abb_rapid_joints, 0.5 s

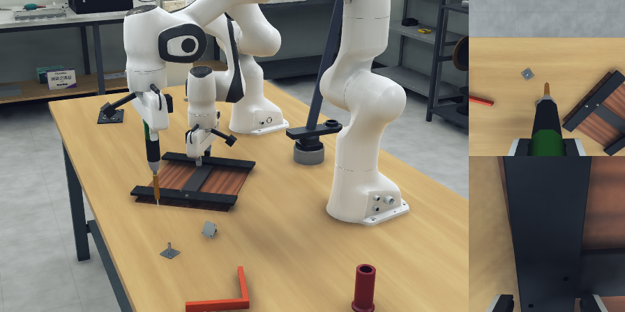R joints 29 18 10 155 -25 8 104, 331 -86 32, 1 0 -100, 64 77 0, 62. L joints -9 0 15 125 0 55 7, 590 301 290, 0 0 -100, 0 -100 0, 30. Camera 909 1616 789, -34 -86 -39, -93 38 -1
T_ROB_R: MoveAbsJ [29.0,17.9,10.4,155.3,-25.5,7.8,104.0], vmax, fine, tool0;
T_ROB_R: g_MoveTo 62.2;
T_ROB_L: MoveAbsJ [-9.0,0.2,15.5,124.9,-0.4,55.0,6.8], vmax, fine, tool0;
T_ROB_L: g_MoveTo 29.7;

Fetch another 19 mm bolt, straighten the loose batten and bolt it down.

T_ROB_R: MoveAbsJ [29.1,17.9,10.2,155.3,-25.5,7.8,104.0], vmax, fine, tool0;
T_ROB_R: g_MoveTo 37.2;
T_ROB_L: MoveAbsJ [-9.0,0.1,15.5,124.8,-0.4,55.1,6.8], vmax, fine, tool0;
T_ROB_L: g_MoveTo 0.5;
